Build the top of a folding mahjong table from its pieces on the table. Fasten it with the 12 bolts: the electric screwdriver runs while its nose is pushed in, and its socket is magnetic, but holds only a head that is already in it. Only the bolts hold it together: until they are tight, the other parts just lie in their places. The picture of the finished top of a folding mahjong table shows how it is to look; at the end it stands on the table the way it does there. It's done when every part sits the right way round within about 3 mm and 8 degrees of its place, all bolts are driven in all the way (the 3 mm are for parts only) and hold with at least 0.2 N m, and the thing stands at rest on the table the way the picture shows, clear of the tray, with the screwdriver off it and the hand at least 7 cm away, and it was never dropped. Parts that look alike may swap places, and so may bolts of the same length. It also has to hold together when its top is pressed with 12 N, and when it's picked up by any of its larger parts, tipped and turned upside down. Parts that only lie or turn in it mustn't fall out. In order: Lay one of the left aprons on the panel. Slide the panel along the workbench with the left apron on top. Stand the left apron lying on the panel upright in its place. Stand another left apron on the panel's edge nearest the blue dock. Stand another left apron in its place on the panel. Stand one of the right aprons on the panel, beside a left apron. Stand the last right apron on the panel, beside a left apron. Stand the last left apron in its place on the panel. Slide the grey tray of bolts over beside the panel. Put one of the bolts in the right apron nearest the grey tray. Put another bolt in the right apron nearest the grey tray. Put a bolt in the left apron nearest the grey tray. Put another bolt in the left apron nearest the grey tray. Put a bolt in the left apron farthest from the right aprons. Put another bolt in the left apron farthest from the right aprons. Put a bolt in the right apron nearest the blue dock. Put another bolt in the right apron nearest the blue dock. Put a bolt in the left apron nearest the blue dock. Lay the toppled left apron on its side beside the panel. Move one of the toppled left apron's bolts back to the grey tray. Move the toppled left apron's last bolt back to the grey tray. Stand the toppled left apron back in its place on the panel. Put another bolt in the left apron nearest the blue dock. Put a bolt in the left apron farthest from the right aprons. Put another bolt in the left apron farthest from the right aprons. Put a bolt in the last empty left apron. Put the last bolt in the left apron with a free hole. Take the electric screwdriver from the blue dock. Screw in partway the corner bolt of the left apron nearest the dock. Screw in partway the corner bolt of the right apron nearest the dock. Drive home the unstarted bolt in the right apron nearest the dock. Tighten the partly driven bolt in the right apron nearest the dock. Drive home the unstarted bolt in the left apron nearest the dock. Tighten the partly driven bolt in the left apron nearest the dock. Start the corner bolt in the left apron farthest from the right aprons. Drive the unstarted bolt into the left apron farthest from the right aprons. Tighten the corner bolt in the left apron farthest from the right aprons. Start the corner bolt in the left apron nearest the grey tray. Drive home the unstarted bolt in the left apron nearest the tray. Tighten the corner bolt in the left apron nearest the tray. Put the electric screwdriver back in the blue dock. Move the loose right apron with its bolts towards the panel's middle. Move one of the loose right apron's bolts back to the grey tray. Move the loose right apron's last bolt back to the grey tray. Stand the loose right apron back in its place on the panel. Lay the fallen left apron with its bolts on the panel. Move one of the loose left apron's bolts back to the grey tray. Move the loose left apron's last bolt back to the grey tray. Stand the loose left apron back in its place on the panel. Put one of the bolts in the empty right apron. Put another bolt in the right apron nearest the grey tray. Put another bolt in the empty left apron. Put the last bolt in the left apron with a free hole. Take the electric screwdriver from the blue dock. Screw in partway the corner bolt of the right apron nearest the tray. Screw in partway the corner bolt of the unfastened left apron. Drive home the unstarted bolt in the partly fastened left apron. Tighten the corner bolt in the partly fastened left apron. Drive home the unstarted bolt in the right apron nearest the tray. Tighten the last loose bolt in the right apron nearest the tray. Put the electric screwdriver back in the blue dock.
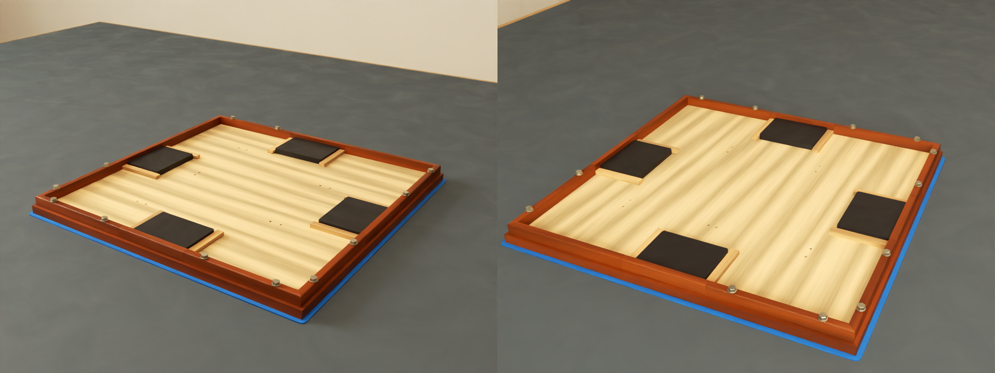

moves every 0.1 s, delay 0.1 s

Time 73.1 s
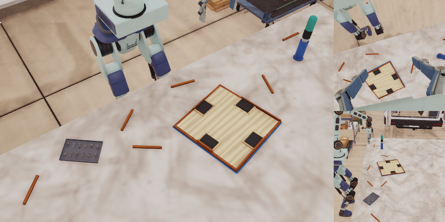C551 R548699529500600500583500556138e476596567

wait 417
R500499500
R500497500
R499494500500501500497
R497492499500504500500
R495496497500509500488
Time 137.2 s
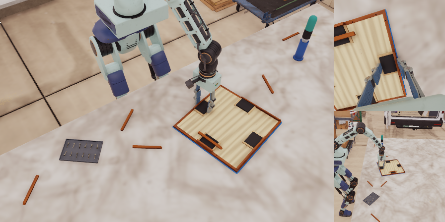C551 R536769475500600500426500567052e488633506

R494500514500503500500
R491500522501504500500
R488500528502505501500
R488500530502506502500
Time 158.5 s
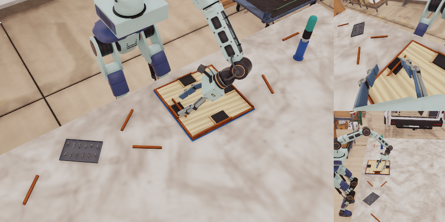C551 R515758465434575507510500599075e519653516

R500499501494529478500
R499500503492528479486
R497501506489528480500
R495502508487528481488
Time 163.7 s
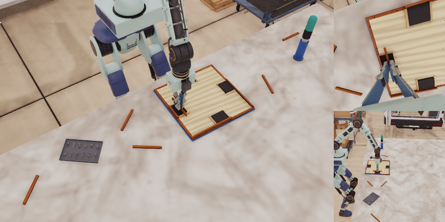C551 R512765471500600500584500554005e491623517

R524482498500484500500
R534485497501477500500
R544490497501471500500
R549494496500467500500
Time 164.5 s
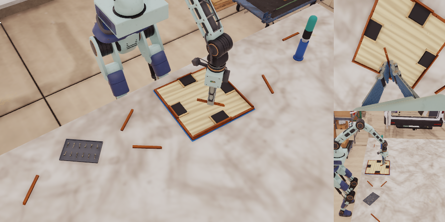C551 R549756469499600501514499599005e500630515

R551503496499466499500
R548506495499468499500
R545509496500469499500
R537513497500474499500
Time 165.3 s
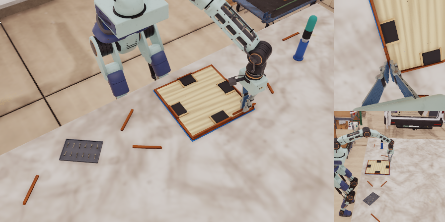C551 R578765467499600501449499586005e514653511

R500502500
hold
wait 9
R500501500
R499503500
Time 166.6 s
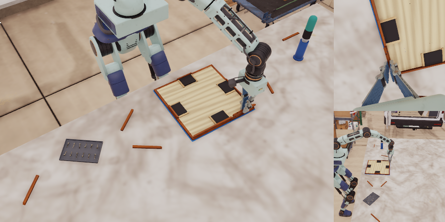C551 R578765467500600501449499586005e514653510

R499506500
R498508500
R498507500
R497504501
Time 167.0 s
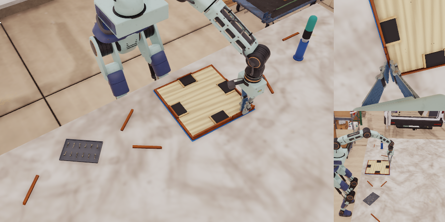C551 R577768467500600501449499586005e514654510

R498502501
R499501501
R500501500
hold
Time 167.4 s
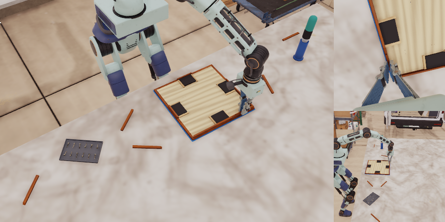C551 R576769467500600501449499586005e514654510

hold
hold
R500500500500500500514
R500500500500500500507
hold
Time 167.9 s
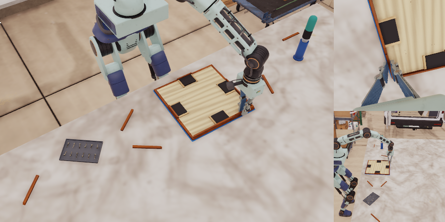C551 R576769467500600501449499586018e514654510

hold
hold
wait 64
R500497500
R500494501500500500504
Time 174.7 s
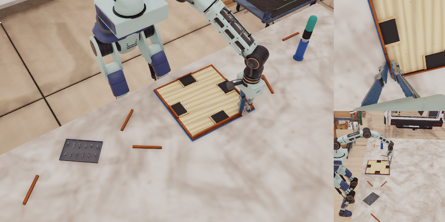C551 R576769467500600501449499586013e514654510

R502489503
R506484507500501500518
R513483515500503500500
R519486524500505500530
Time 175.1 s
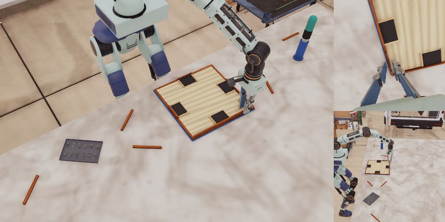C551 R578763469500600501450500586034e514650512

R525491532500507500500
R529495538500508500539
R530500540501509499500
R531502540501509499535
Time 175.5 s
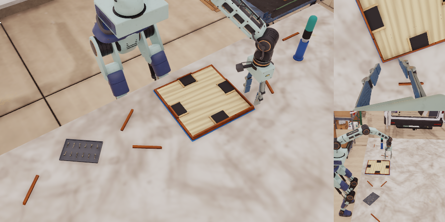C551 R588760482500600500458500591070e519648518

R531505539500508499500
R531509540500508499531
R528513536500508499500
R523516529500506499513
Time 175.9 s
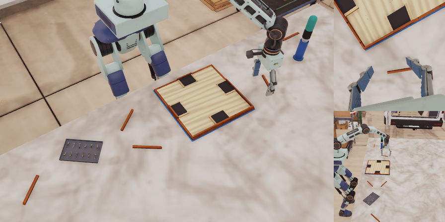C551 R602763501502600501472500596122e529652530

R516519520501504499500
R509518512
R503513505500501500500
R501508501
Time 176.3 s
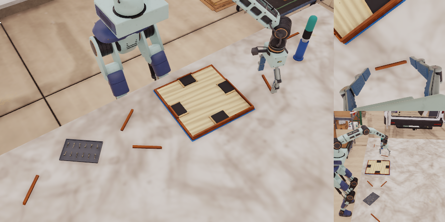C551 R608770509502600501477499597128e533659533

hold
R500501499
hold
hold
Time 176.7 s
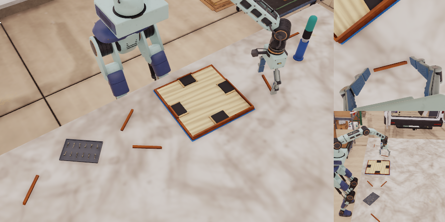C551 R608772509502600501477500597128e534659533

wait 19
R500501500500500500496
R500503501
R500505501500500500493
R500506500
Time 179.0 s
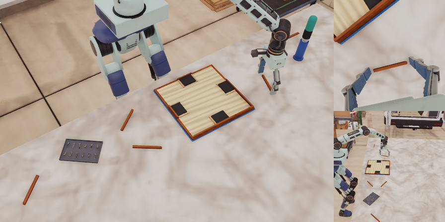C551 R608772509502600501477500597122e534660533

R500505500
R500503500
hold
hold
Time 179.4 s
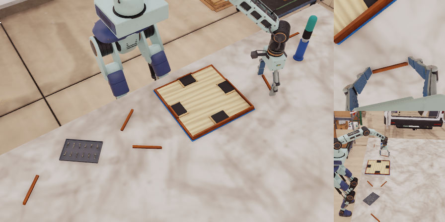C551 R608774509502600501477500597121e534661533

hold
R500500500500500500484
hold
hold
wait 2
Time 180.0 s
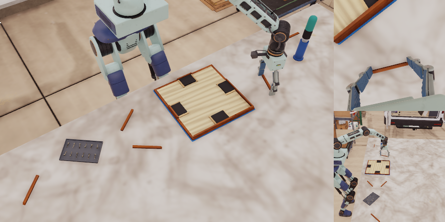C551 R608774509502600501477500597113e534661533

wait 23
R500499500
R500496500
R499491499
R497485498500499501500
R489481496499498505500
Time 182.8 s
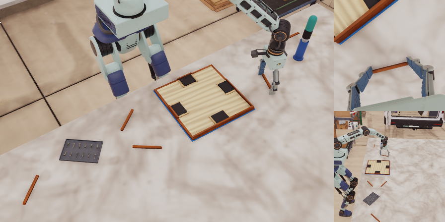C551 R608771509502600501477500597113e533658533

R480478493498498510500
R469479489496497515500
R460480485495495519500
R454484483494495521500
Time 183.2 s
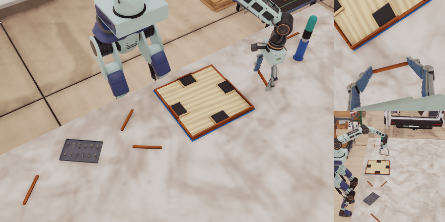C551 R600763506490599497474500596113e533655534

R452487483493495522500
R454490484493495522500
R460494486493495520500
R469498489495496515500
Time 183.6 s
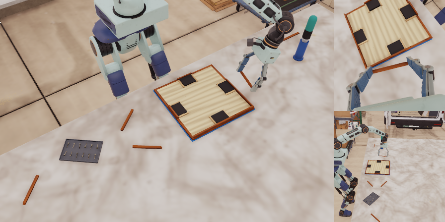C551 R578757498458590485465500594113e535655538

R479500493496498510500
R489500496498499505500
R496501499
R499500500500500501500
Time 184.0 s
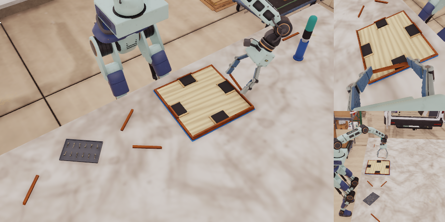C551 R570757495448583479462499593113e535656539

hold
hold
B500502500
B500506500
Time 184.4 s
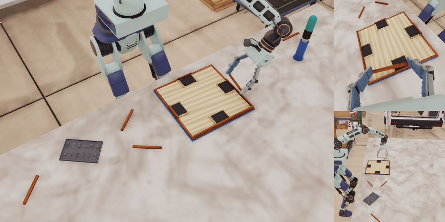C551 R570757495448583479463499593113e536657539

B500513500
B500520500
B500526500
B500530500
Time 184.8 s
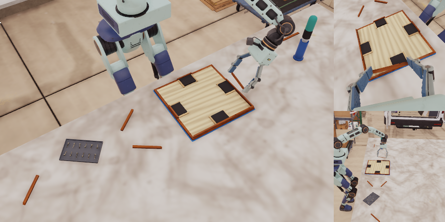C551 R576757499448583480463499593113e542657543

B500532500
B500534500
B500534501
B500532501
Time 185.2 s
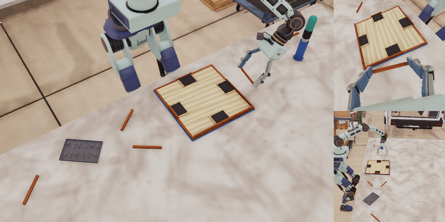C551 R587757507448583479463499593113e554657551

B500529500
B500525500
B500519500
B500513500
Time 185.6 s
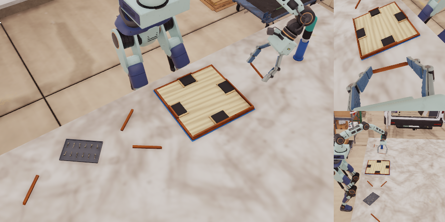C551 R598757514448583479462499593113e563657558

hold
hold
hold
hold
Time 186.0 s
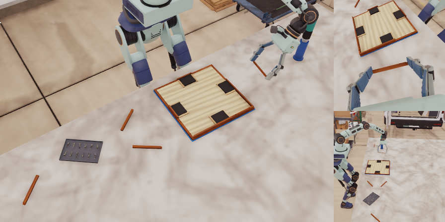C551 R599757515448583479462499593113e565657558

hold
hold
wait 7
R497499499499500501500
R493498497499499503500
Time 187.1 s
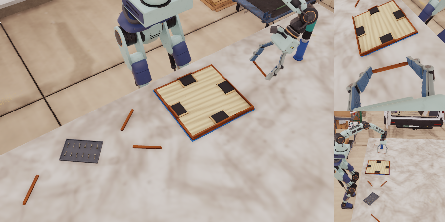C551 R599757515448583479462499593113e565657558

R484498494497498507500
R473498491495497512500
R464500488493496516500
R459502485492495518500
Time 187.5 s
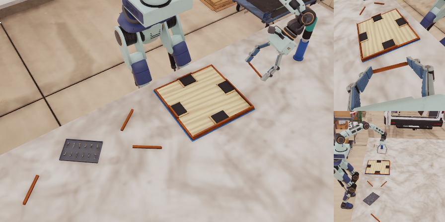C551 R591756512438574473459499591113e566658560

R456506484491495519500
R455508485490495519500
R459510487490495518500
R465510489492495515500
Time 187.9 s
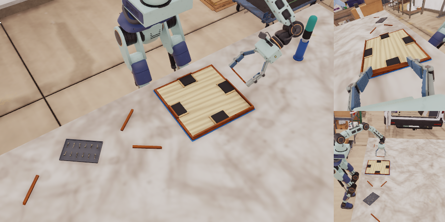C551 R571759505424550459453500588113e569664564

R474509491494497511500
R484507495496498507500
R492504497498499504500
hold
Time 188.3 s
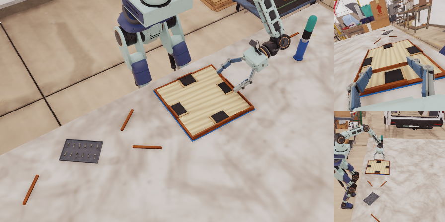C551 R562762501419535452449499586113e570671565

hold
hold
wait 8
R499502500
R499505500
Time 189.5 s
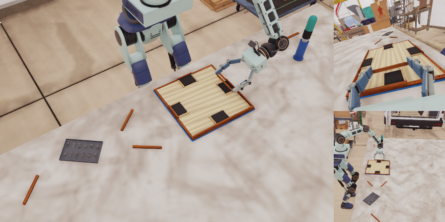C551 R561762501419534452449499586113e570671565

R499509501
R499512501
R500512501
R500510501
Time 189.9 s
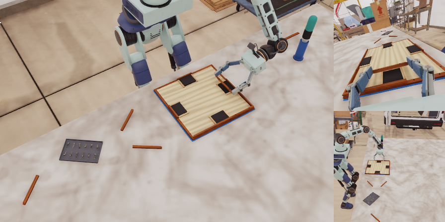C551 R561766501419534452449499586113e571674565

R500507501
R500503500
hold
hold
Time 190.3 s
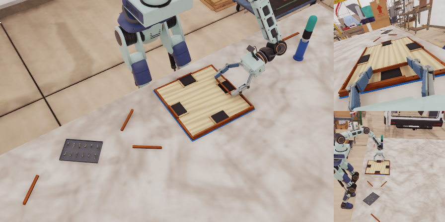C551 R561769502419534452449499586113e571676564

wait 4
R500500500500500500514
R500500500500500500509
hold
hold
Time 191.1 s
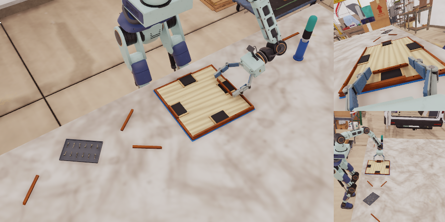C551 R561769502419534452449499586121e571676564

hold
R500499500
R500496500
R501490500500501499500
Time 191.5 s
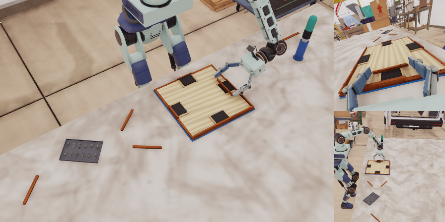C551 R561768502419534452449499586122e571675564

R502483501501503498490
R504479503503509494500
R507477505505515489479
R509478507506521484500
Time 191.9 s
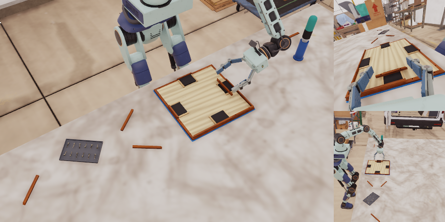C551 R563760503418544464460500592101e568666561

R509482508506526481486
R509487507504528479500
R508490505502529478486
R505494504500529478500
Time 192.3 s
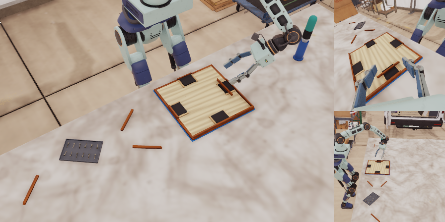C551 R567753506428569499499501600077e559654549

R503497502498530478487
R500499500495530478500
R498500498493529478486
R495503496490529479500
